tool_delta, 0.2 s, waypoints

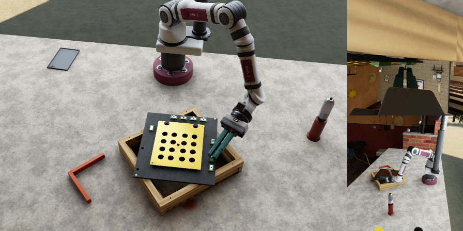R 127 875 647, -60 31 -74, 77 -2 -64, 6. Camera 966, 0 73 68, 100 0 0

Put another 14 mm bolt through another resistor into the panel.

R502499500500500500494
